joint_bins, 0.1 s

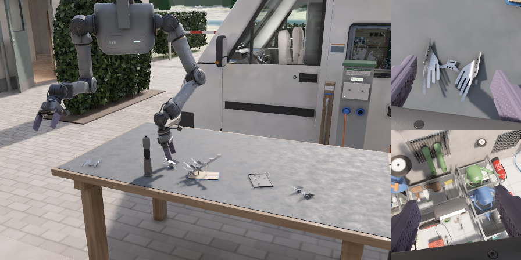R joints -11 -1 13 112 1 -51 17, 508 -370 312, 74 -20 -65, 41 89 19, 94. L joints 9 29 -51 82 -37 -70 -19, 334 224 68, 8 25 -97, 97 -24 2, 94. Torso joints 666. Base. Camera 2205 169 820, -95 10 -31, 11 99 -1

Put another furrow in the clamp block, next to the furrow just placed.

128 128 128 128 128 128 128 255 131 128 123 125 130 131 125 255 128 128 128 128
